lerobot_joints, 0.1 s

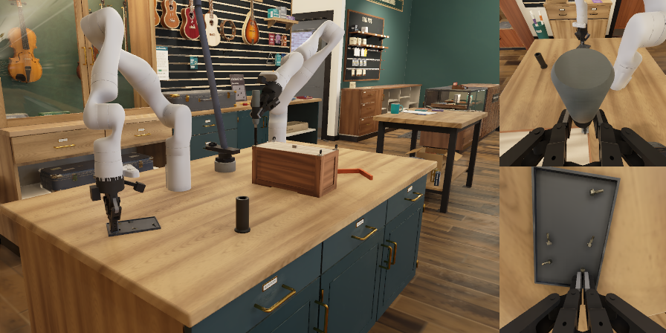R joints -83 46 -27 104 32 38 108, 252 -738 28, 0 0 -100, 94 -33 0, 2. L joints 149 -36 78 132 -122 -14 -19, 248 -72 296, 1 -77 -64, -100 0 -2, 30. Camera 1226 -1304 464, -62 75 -24, 77 64 1
{"right_j1.pos": -82.8, "right_j2.pos": 45.5, "right_j3.pos": -27.1, "right_j4.pos": 104.5, "right_j5.pos": 31.8, "right_j6.pos": 37.9, "right_j7.pos": 107.5, "right_grip.pos": 2, "left_j1.pos": 148.8, "left_j2.pos": -36.3, "left_j3.pos": 77.5, "left_j4.pos": 132.1, "left_j5.pos": -122.5, "left_j6.pos": -14.0, "left_j7.pos": -19.4, "left_grip.pos": 35}

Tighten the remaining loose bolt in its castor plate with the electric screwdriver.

{"right_j1.pos": -82.8, "right_j2.pos": 45.6, "right_j3.pos": -27.1, "right_j4.pos": 104.5, "right_j5.pos": 31.9, "right_j6.pos": 37.8, "right_j7.pos": 107.5, "right_grip.pos": 2, "left_j1.pos": 149.1, "left_j2.pos": -37.0, "left_j3.pos": 77.0, "left_j4.pos": 131.8, "left_j5.pos": -123.1, "left_j6.pos": -15.4, "left_j7.pos": -19.2, "left_grip.pos": 0}
